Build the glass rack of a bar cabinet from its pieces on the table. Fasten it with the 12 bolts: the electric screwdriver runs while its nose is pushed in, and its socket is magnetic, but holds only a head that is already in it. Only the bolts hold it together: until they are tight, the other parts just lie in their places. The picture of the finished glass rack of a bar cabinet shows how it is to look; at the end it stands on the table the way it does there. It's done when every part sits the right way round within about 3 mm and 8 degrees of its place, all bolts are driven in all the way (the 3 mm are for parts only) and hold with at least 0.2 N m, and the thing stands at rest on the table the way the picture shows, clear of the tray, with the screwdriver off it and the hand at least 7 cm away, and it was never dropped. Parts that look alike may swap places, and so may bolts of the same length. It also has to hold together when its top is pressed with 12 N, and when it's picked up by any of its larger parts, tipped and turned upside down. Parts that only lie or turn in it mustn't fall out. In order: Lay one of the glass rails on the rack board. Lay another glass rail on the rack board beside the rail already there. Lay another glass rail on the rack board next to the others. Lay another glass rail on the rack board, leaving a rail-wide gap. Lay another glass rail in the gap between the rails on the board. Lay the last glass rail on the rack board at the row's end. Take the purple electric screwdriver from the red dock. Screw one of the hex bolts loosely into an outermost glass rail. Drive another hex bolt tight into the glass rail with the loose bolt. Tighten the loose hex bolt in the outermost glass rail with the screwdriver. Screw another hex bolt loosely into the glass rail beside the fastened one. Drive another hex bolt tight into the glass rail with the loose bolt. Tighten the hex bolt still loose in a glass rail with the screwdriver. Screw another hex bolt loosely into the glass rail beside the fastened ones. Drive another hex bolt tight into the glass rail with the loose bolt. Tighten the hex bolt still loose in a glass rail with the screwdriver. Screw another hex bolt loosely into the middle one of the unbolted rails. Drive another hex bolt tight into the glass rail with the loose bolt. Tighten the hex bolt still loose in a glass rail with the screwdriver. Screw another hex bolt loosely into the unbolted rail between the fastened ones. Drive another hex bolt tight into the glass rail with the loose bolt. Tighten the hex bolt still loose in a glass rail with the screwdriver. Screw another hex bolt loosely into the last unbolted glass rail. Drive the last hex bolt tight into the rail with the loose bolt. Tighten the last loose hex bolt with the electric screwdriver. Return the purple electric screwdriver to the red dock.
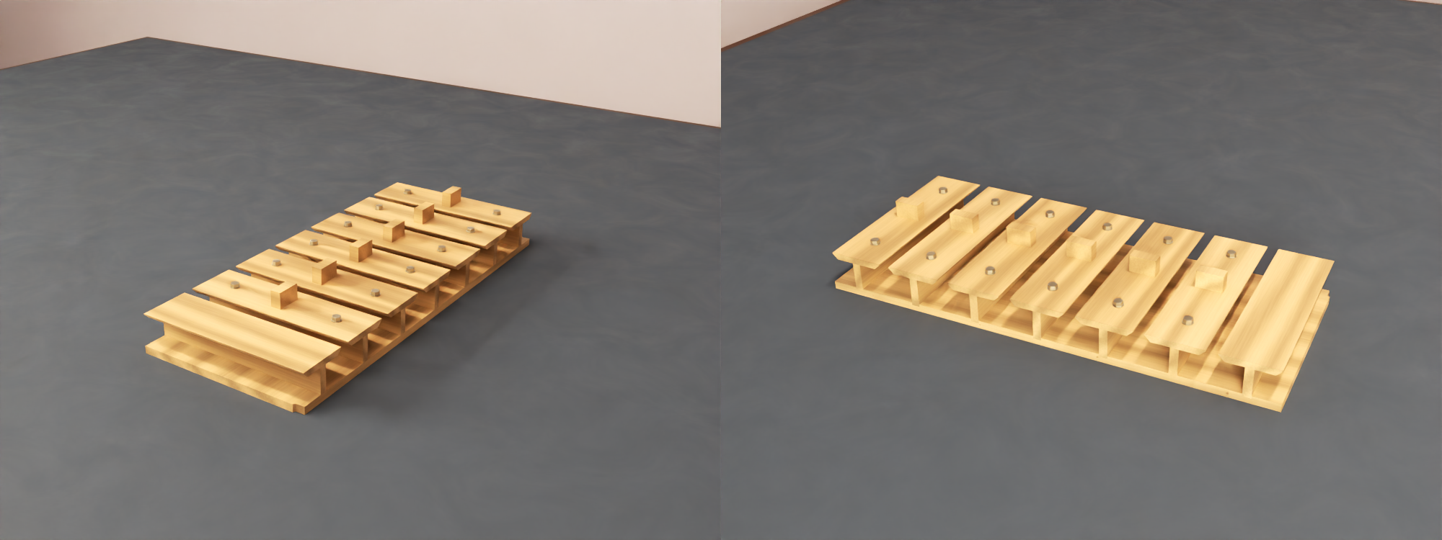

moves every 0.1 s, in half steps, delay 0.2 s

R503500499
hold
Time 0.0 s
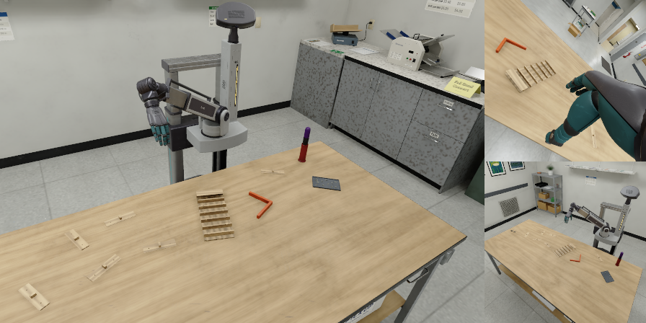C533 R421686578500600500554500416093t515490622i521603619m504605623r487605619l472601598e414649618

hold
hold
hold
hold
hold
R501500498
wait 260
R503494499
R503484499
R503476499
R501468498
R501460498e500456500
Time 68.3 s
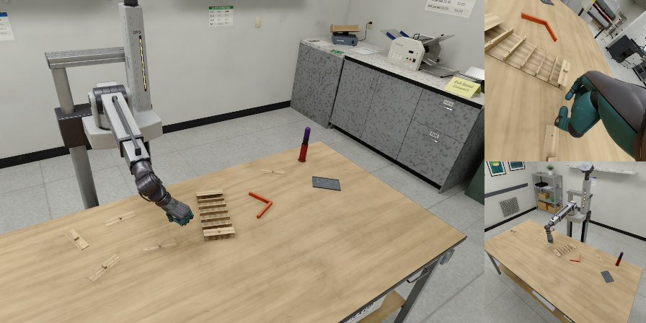C533 R447741499497600502600503497003t518532604i518563605m507536586r491531578l482532570e409685516

R401500489499516502500
R399502488499516502500
R399502488501516503500
R399502488501518503500
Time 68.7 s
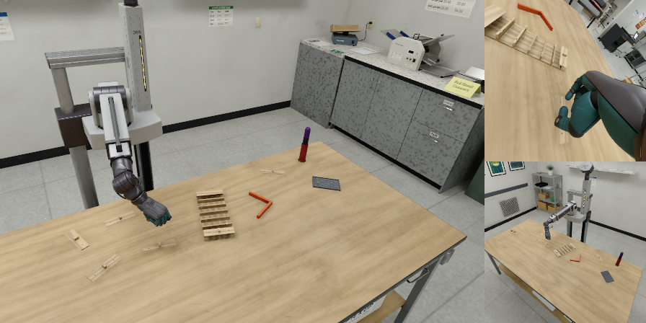C533 R424741497497600503599503485003t518532604i518563605m507536586r491531578l482532570e390685519

R397502488499520502500
R397502488499520502500
R400502487501518503500
R401502483501518503500
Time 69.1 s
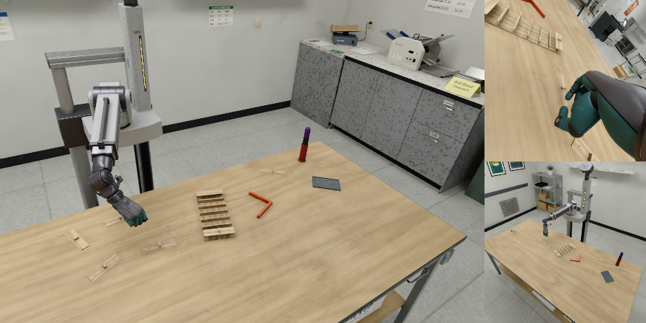C533 R402741495498600503595503470003t518532604i518563605m507536586r491531578l482532570e371685521

R400504480499520502500
R398502479499520502500
R400500480499520502500
R399500482498520504500
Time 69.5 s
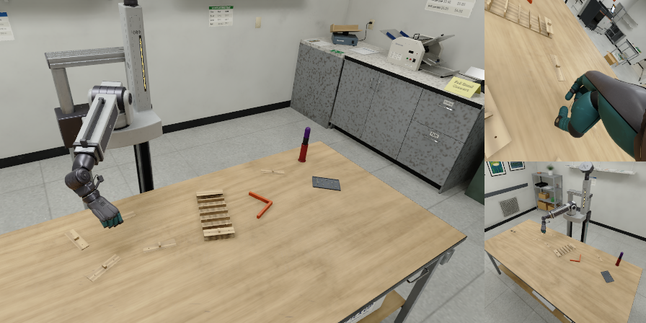C533 R380741491498600503590503457003t518532604i518563605m507536586r491531578l482532570e354685522

R400502485498520504500
R404508493499518502500
R410520497499518502500
R429538499499514502500
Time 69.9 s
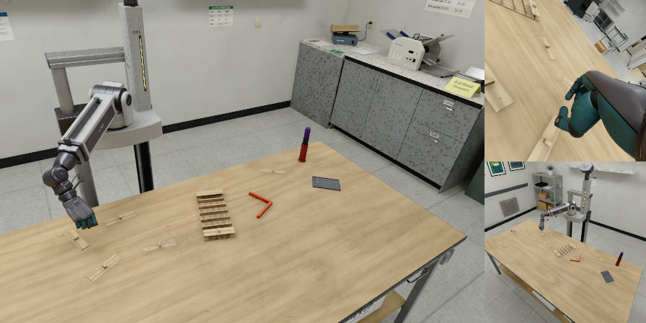C533 R358742489498600503583503444003t518532604i518563605m507536586r491531578l482532570e338685523

R451556499499508502500
R475558498498506504500
R490550498
R499530497
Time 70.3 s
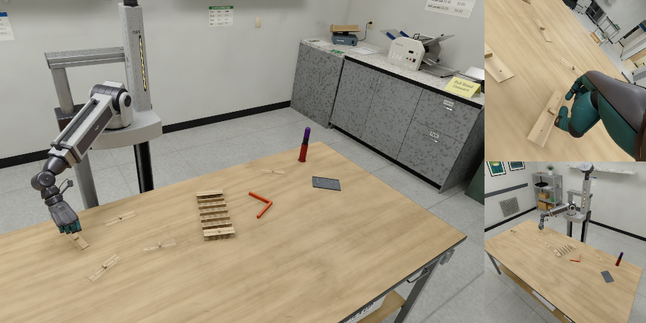C533 R346752489498600502578503437003t518532604i518563605m507536586r491531578l482532570e330693525

R501512498
hold
hold
hold
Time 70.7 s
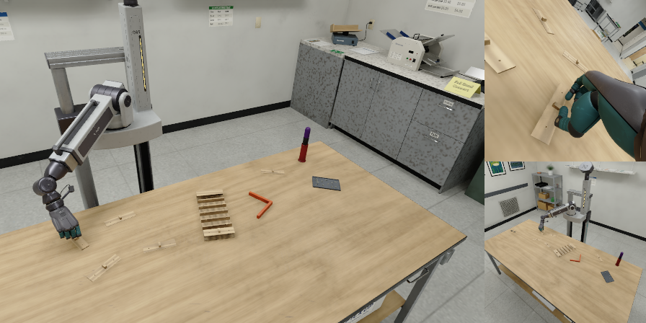C533 R346756489497600502578503437003t518532604i518563605m507536586r491531578l482532570e329696525

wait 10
R501502498
R503512499
R502522501
R502524501
R502522501
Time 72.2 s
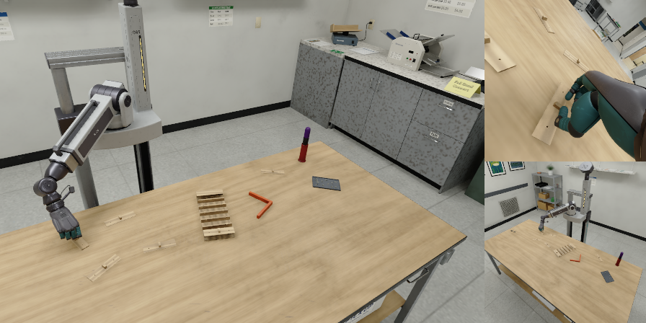C533 R346759489497600502578503437003t518532604i518563605m507536586r491531578l482532570e330698525

R501520498
R501516498
R502510501
hold
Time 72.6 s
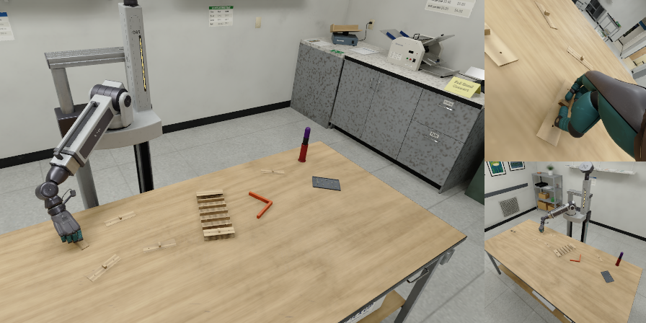C533 R346763489497600502578503437003t518532604i518563605m507536586r491531578l482532570e330702525

R501500498
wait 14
R501498498t500501501i500498500
Rt500505500i501495499
Rt500505500
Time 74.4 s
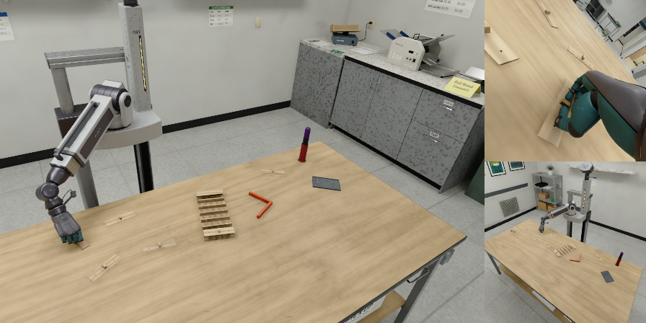C533 R346763489497600502578503437002t518532604i518563605m507536586r491531578l482532570e330702525

Ri501495499
Rt500502500i501495499
Ri500499500
Rt500500499i500499499m500500499r500500499l500500499
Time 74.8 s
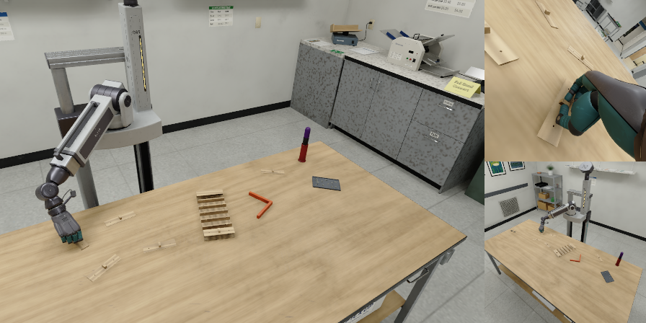C533 R346763489497600502578503437000t518537604i519557604m507536586r491531578l482532570e330702525

Rt500501498i500498498m500498496r500499496l501499497
Ri501496497l501499496
Rt501503499i501496498m500498496r500499496l501499496
Rm500498496r500499496l501500497
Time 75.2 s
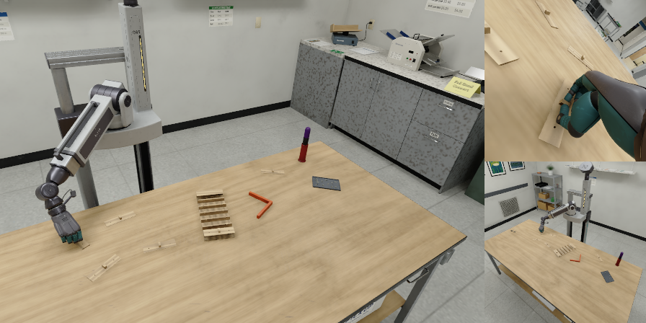C533 R346763489497600502578503437000t517537603i519556603m507535583r492531576l483531567e330702525

Rm500499496r500499496l501500497
Rm500499496r500499496l501500497
Rm500499497r500499496
Rm500500497r500500496
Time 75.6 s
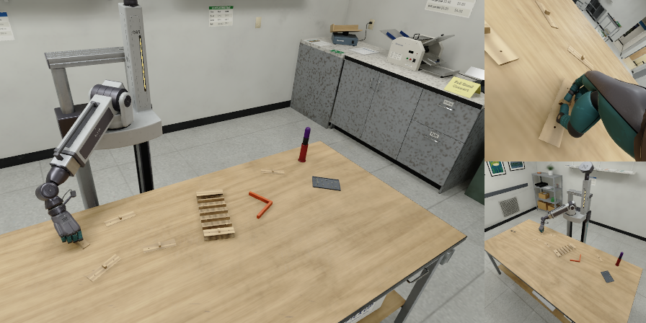C533 R346763489497600502578503437000t518537604i520556603m507533578r492529571l483531562e330702525

Rl500500499
hold
Rr500500498
hold
hold
hold
Rt500502498
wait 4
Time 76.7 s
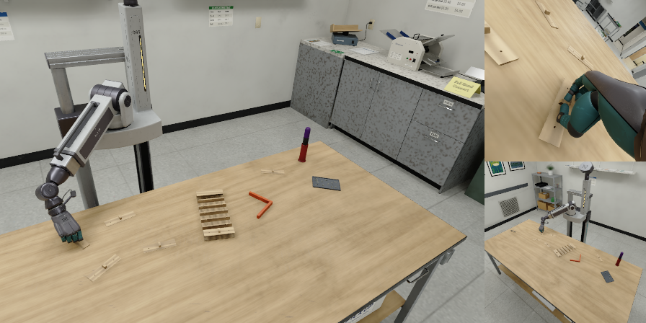C533 R346763489497600502578503437000t518538604i520556603m507533576r492529569l483531561e330702525

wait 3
R503490499
R504468500
R516448502503498499500
R539436505503492499500
R563444504502488501500
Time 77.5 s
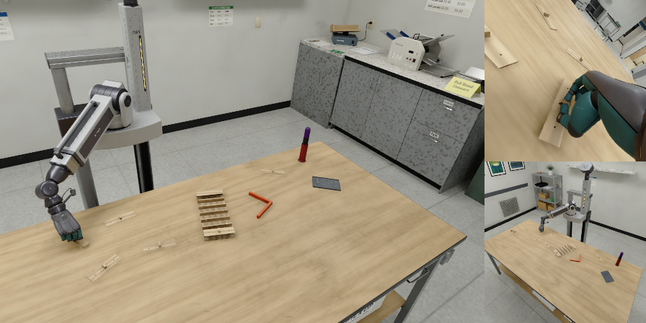C533 R347758489497600502578503437000t518538604i520556603m507533576r492529569l483531561e331696525

R584468502502484501500
R596488503503482499500
R600498505503482499500
R600502509501480498500
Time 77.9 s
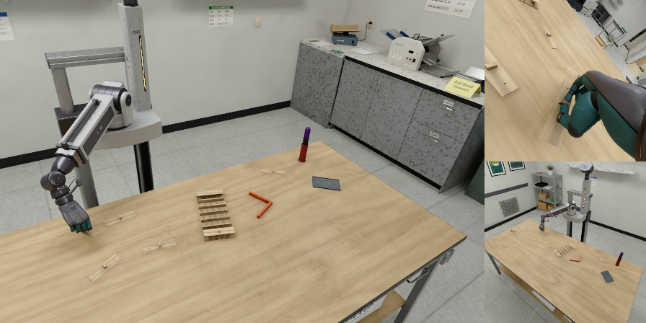C533 R362748491496600503584505446000t518538603i520556603m507533576r492529568l483531561e344689524

R600502515501480498500
R600502520503480499500
R599502523503480499500
R598502525501482498500
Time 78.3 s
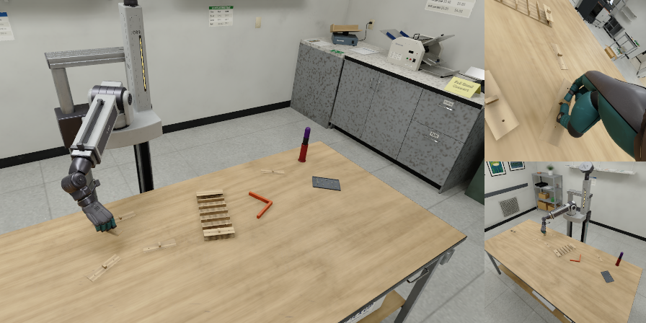C533 R384748494495600504591506459000t518538603i520556603m507533576r492529568l483531561e360689523

R596502525501482498500
R597502523501480498500
R598502519501480498500
R600502515501482498500
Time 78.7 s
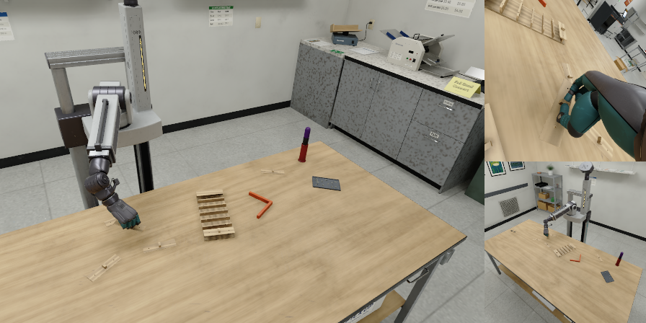C533 R405748500494600504596507473000t518538603i520556603m507533576r492529568l483531561e377689525

R600500515501482498500
R600500515499482497500
R600502515499482497500
R597502516501484498500
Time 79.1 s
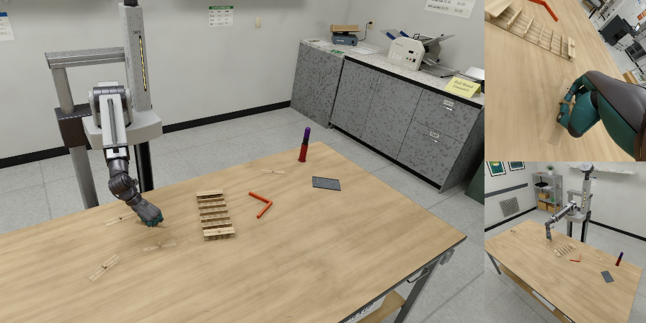C533 R427748504494600503599507487000t518538603i520556603m507533576r492529568l483531561e395690524

R597500516501484498500
R597500516500484496500
R599500517500486496500
R597500516499486497500
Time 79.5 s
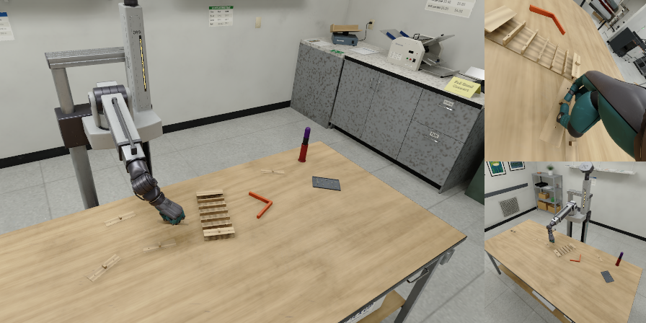C533 R448748508494600502600506499000t518538603i520556603m507533576r492529568l483531561e413690524

R597500516499486497500
R597500516499488497500
R600500515501488498500
R590508512501490498500
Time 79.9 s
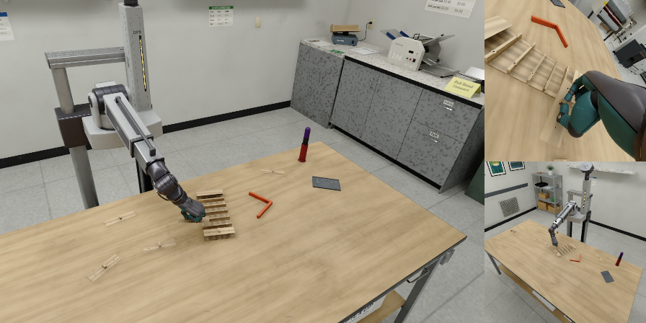C533 R470748512494600500599506510000t518538603i520556603m507533576r492529568l483531561e433691524

R572524508499492497500
R549534507
R521532502
R503524499501500498500
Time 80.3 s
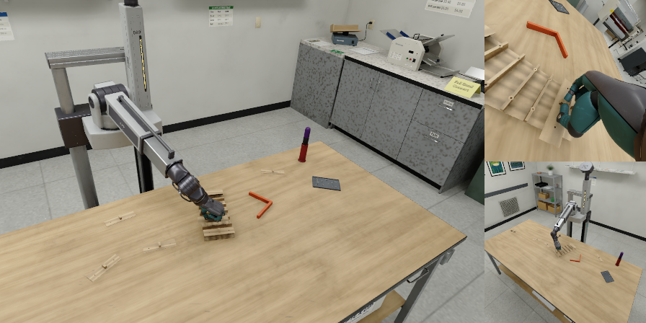C533 R488751515494600499598506517000t518538603i520556603m507533576r492529568l483531561e448695524

R499510497
hold
hold
hold
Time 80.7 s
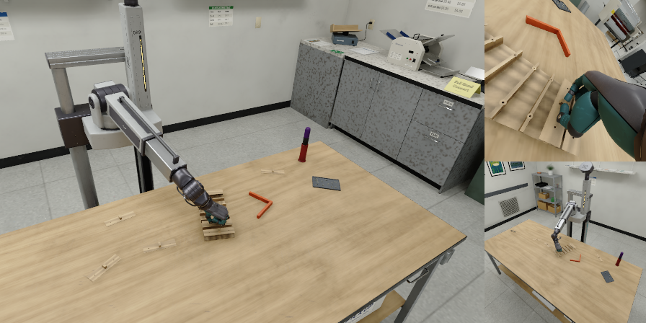C533 R489756516495600500598505517000t518538603i520556603m507533576r492529568l483531561e448697524

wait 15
R499502497501500498500
hold
R499502497501500498500
R501504498499498497500
hold
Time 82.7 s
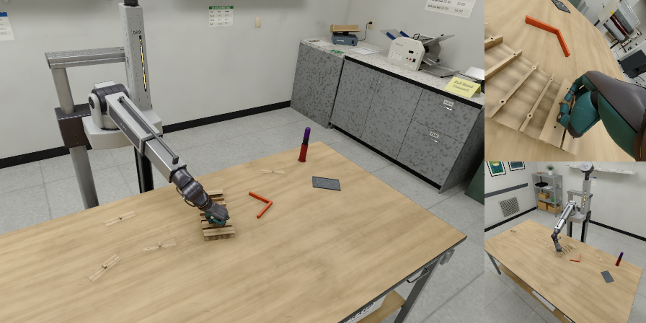C533 R489756515496600500598504517000t518538603i520556603m507533576r492529568l483531561e448698524

R500502500501500498500
R499502497
R499504497
R498504499
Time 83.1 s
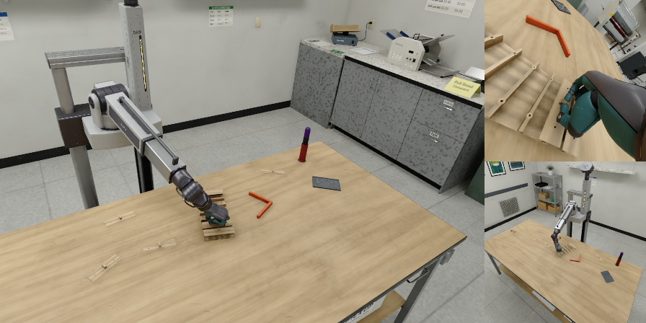C533 R490757515498600500598502518000t518538603i520556603m507533576r492529568l483531561e447699523

hold
Rt500502499i500497498
hold
hold
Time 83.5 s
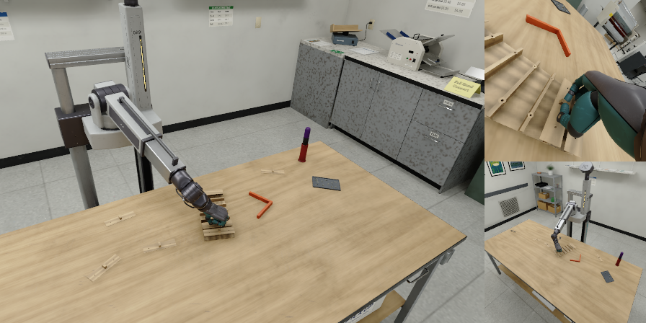C533 R490757515498600500598502518000t518538603i520555603m507533576r492529568l483531561e447699524

Ri501496498
hold
hold
Rt500502499
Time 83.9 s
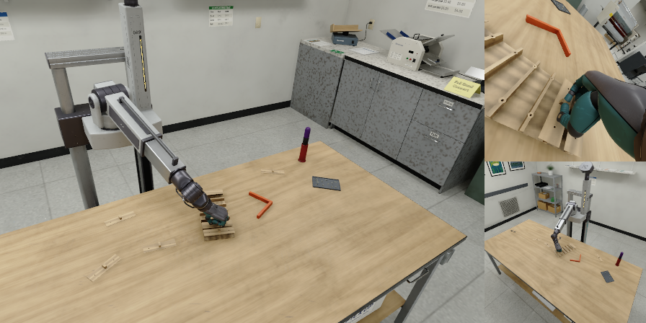C533 R490757515498600500598502518000t518539603i520555603m507533576r492529568l483531561e447699524

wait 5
Rt500503499
hold
hold
hold
Rt500502499i500498499
Rt500501500i500499500
Rt500499500i500501500
